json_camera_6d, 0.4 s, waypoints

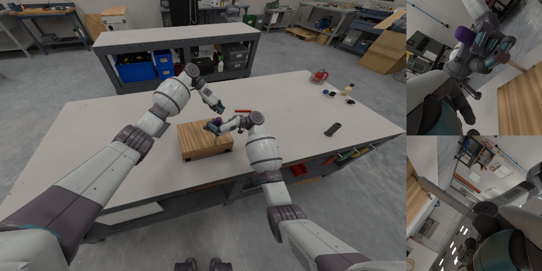R 7 -76 691, -89 -40 23, -45 62 -64, 0, tips 48 77 128, 30 51 81, 8 50 80. L 85 -141 794, 43 45 78, -63 -48 62, 1, tips 24 -43 133, 27 -74 135, 9 -54 93. Base. Head 0 50. Camera 712, 0 -64 -77
{"right": {"position": [0.007, -0.076, 0.691], "rotation": [-0.114, 0.673, 0.731, -0.451, 0.621, -0.641], "gripper": 0.000, "thumb": [0.048, 0.077, 0.128], "index": [0.030, 0.051, 0.081], "middle": [0.008, 0.050, 0.080]}, "left": {"position": [0.085, -0.141, 0.794], "rotation": [-0.653, 0.753, -0.077, -0.625, -0.479, 0.616], "gripper": 0.001, "thumb": [0.024, -0.043, 0.133], "index": [0.027, -0.074, 0.135], "middle": [0.009, -0.054, 0.093]}, "base": [0.000, 0.000, 0.000], "head": [-0.001, 0.874]}

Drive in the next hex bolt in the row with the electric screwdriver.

{"right": {"position": [0.007, -0.072, 0.695], "rotation": [-0.097, 0.684, 0.723, -0.451, 0.618, -0.644], "gripper": 0.000, "thumb": [0.047, 0.080, 0.126], "index": [0.030, 0.058, 0.072], "middle": [0.008, 0.057, 0.073]}, "left": {"position": [0.084, -0.141, 0.795], "rotation": [-0.653, 0.753, -0.077, -0.625, -0.479, 0.616], "gripper": 0.001, "thumb": [0.024, -0.043, 0.133], "index": [0.027, -0.073, 0.135], "middle": [0.009, -0.054, 0.093]}, "base": [0.000, 0.000, 0.000], "head": [-0.007, 0.868]}
